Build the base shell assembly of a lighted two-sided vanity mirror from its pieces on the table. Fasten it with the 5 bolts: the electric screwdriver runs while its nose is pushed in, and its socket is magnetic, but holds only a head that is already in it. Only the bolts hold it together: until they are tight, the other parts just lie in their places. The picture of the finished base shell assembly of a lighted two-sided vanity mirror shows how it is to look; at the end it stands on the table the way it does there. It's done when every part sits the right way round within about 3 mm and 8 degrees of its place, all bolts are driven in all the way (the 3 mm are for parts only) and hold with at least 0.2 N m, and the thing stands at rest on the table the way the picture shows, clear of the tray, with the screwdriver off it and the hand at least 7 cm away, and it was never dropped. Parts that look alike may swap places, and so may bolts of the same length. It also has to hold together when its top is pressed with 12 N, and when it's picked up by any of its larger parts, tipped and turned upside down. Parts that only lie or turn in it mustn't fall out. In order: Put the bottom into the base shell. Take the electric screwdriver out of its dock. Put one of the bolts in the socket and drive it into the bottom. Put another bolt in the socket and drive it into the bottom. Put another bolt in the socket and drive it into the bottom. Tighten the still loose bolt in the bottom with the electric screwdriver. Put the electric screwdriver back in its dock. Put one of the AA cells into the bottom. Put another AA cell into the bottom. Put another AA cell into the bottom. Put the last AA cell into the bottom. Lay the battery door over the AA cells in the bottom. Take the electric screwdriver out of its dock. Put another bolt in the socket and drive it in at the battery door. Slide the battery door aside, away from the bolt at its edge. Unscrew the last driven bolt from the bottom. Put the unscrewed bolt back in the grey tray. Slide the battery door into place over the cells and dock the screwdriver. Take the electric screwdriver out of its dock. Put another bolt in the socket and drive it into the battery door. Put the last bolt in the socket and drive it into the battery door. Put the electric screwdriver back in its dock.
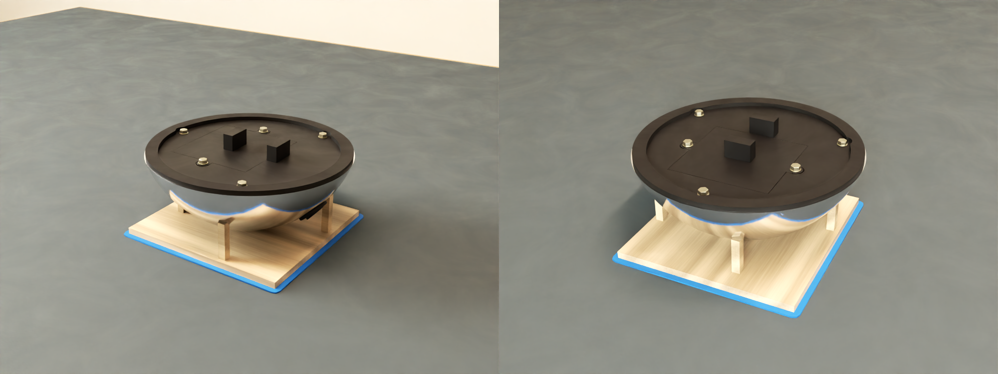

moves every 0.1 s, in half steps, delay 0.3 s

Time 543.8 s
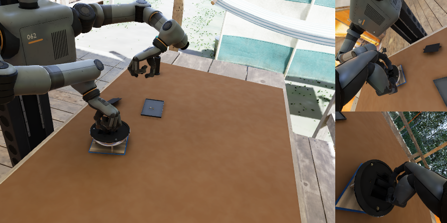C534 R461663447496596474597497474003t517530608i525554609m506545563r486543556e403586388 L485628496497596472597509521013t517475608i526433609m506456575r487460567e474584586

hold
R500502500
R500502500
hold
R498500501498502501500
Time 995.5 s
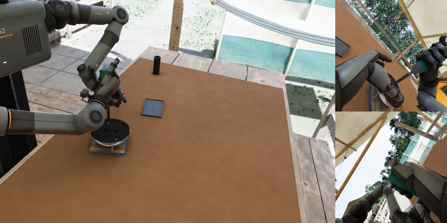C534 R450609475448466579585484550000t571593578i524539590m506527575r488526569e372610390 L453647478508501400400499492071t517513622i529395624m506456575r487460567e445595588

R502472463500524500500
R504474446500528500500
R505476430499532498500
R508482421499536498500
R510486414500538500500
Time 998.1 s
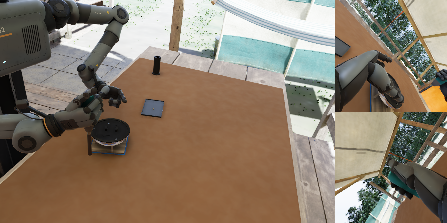C534 R461600411542465584586485451000t571593578i524539590m506527575r488526569e329619383 L453647477508501400400499492071t517513622i529395624m506456575r487460567e445595588

L500496500497502492500
L500496500497506484500t500499500i500501500
L500494500494508479500t500490503i499510503m500500499r500500499
L500490500493510475500t500478505i498522505m500500497r500500497
L499486498491512469500t501466504i498533503
L498482494489512468500t501472502i498527501m500500497r500500497
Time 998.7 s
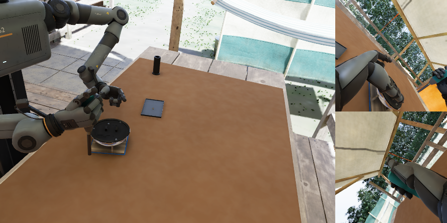C534 R461600411542465584586485451000t571593578i524539590m506527575r488526569e329619383 L453647477505499400400507495070t517513622i529396624m506456575r487460567e445596588

L497478492488512466500t501475499i498523497m500500497r500500497
L497476491488512466500t500491499i500507498m500500497r500500497e508508487
L496474489488512466500t501490498i500508497m500500497r500500497
L493472487488512466500t500499498i500499498m500500497r500500497
L490470489488510466500t501491495i500507496m500500497
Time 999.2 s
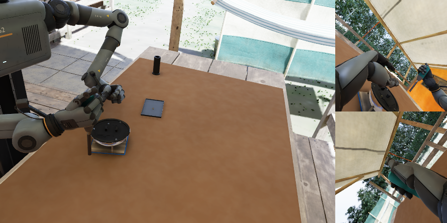C534 R461600411542465584586485451000t571593578i524539590m506527575r488526569e329619383 L451643476493491401407536504011t518474626i525435627m506456570r487460562e445599587

L487468488486510467500t500497496i500502497m500500497r500499497
L485466486486512467500t501492495i500507496m500500497
L483466487486512467500t500502499i501498499m500500497r500499498
L481466488485512465500t500498499i500502499m500499498r500499499e512498481
L477466489486512467500t499505501i500496501m500499498r500499499
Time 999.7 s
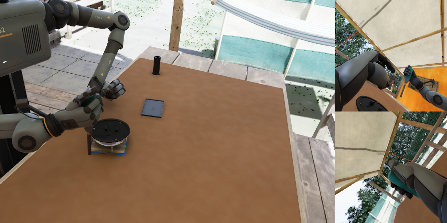C534 R461600411542465584586485451000t571593578i524539590m506527575r488526569e329619383 L448635473478484404424564507000t519464621i525441622m506456565r487459558e447601584

L475466490484512467500t500498499i500502499m500499499r500499499
L473468490484510467500t500503500i501497500m500499499r500499499
L469468492482512468500t500497499i500503499
L470470494482512468500t500503501i501497501r500499499
L471476496482512468500t500497499i500503499r500499500
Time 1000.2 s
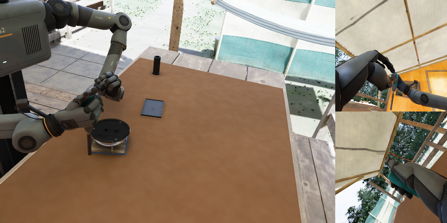C534 R461600411542465584586485451000t571593578i524539590m506527575r488526569e329619383 L442627470462482409449586504000t518464620i525442621m506455562r486458556e449601580

L471482497482512468500t500503501i501497501e513496476
L472488499482512468500t500497499i500503499
L475492501482514468500t500503501i501497501
L475494502482514468500t500497499i500503499
L475496502483514470500t500503501i501497501
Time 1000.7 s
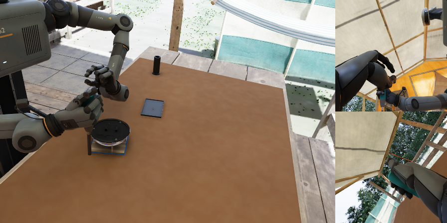C534 R461600411542465584586485451000t571593578i524539590m506527575r488526569e329619383 L434622469447482417477597493001t518465620i525441621m506454562r486456555e452601575

L476498504481514471500t500497499i500503499
L474500505480514469500t500496498i500503498m500501501
L477502506480514469500i500504498r500501500
L477504506481516471500r500501501e510492475
L477506506481516471500t501493492i500508487
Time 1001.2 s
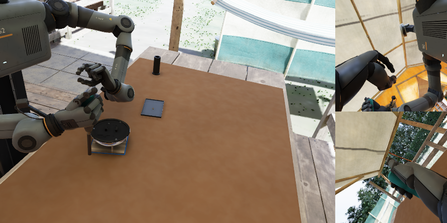C534 R461600411542465584586485451000t571593578i524539590m506527575r488526569e329619383 L427622470433487427504597478000t518464620i525442620m506454562r486456556e454601569

L479506507481516471500t502491478i500510476
L479508507481516471500t502492478i500507480
L482512509481516471500t499513496i501489500m500501506r500502505
L484512508482516473500t499503503i500498504m500501512r500502510
L484514508482518473500t499507505i500493506
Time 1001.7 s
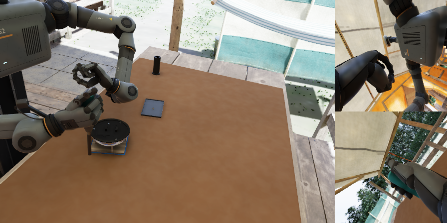C534 R461600411542465584586485451000t571593578i524539590m506527575r488526569e329620383 L422624472421496439526587459000t518458608i525447606m506455563r486457556e457600563

R498498501 L484516508481518471500t499503502i500497502e506488475
L486516507479518471500t500504500r500500502
L490520508482518473500
L490522508482520473500
L492520507482520473500
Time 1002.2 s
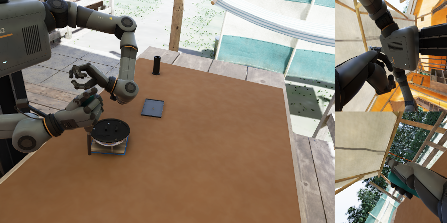C534 R461600411542465584586485451000t571593578i524539590m506527575r488526569e329619383 L418629474412510453541567438002t517467608i525440609m506456575r487459566e458597556

L496522506482520473500
L496522508482520473500
L498524507482520473500e505480477
L502524506484520472500
L504526505484522474500
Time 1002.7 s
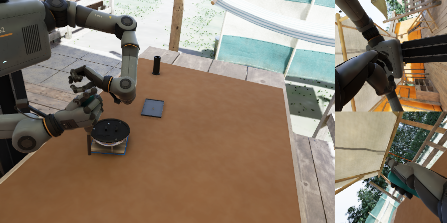C534 R461600411542465584586485451000t571593578i524539590m506527575r488526569e329619383 L417635476409524465542546422004t517468607i525440609m506456575r487460567e459596551

L506526504484522474500
L507524502484522472500
L509524501484524472500
L513526502485524471500
L522526501486522473500
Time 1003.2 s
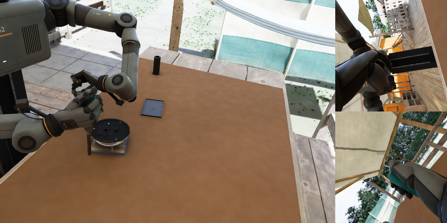C534 R461600411542465584586485451000t571593578i524539590m506527575r488526569e329618383 L418643477412542478534523409004t517468607i525440609m506456575r487460567e460592546

L527526499486522473500
L535524496488524472500
L540524494488524472500
L540522492488524472500
L541520490487524471500
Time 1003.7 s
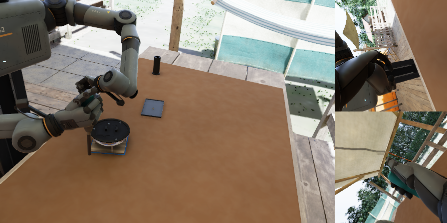C534 R461600411542465584586485451000t571593578i524539590m506527575r488526569e329618383 L425650476422561489517504401004t517468607i525440609m506456575r487460567e461587540

L543518489489524470500
L540516488490524472500
L540512486490524472500e496472476
L538508487492524471500
L535506485491524469500
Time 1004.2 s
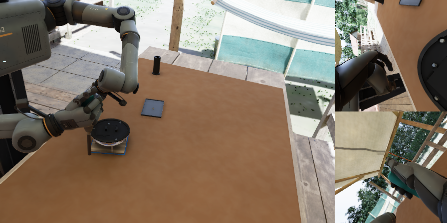C534 R461600411542465584586485451000t571593578i524539590m506527575r488526569e329618383 L437656474439579498493492401004t517468607i525440609m506456575r487460567e460582534

L531506487492524471500
L531504487494524470500
L527504486493524469500
L521506486494522470500
L517506490496520472500
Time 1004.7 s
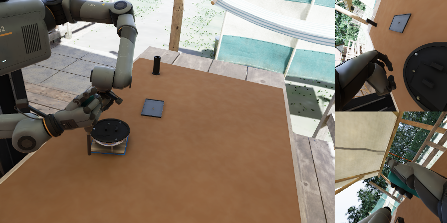C534 R460600411542465584586485451000t571593578i524539590m506527575r488526569e329618383 L447658470462592503468490406004t517468607i525440609m506456575r487460567e459576529

L512506492497520473500
L507506495496518476500
L503504497497514480500
L499504498498510484500
L499502498500508487500
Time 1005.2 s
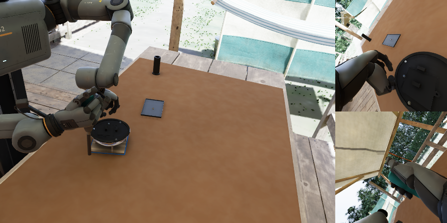C534 R461600411542465584586485451000t571593578i524539590m506527575r488526569e329618383 L453660466488599504448497415004t517468607i525440609m506456575r487460567e458571524

L500502500499506492500
hold
L499500503499500498500
hold
hold
